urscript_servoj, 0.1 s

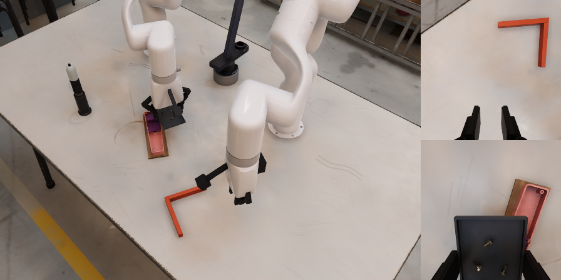R joints 19 13 33 126 -11 43 -8, 349 42 97, -1 0 -100, 93 -38 0, 78. L joints 27 -3 -42 126 -2 56 -44, 489 451 190, 1 0 -100, -50 -87 0, 28. Camera 933 750 1001, -49 -43 -76, -67 74 1
servoj([0.3363, 0.2349, 0.5838, 2.2047, -0.1848, 0.7529, -0.1386]) # right
rq_move(32) # right
servoj([0.4686, -0.0543, -0.7335, 2.2029, -0.0432, 0.9723, -0.7658]) # left
rq_move(175) # left

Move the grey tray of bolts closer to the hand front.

servoj([0.4188, 0.3656, 0.5555, 2.0474, -0.2660, 0.7935, -0.0064]) # right
rq_move(61) # right
servoj([0.4685, -0.0535, -0.7336, 2.2022, -0.0425, 0.9732, -0.7663]) # left
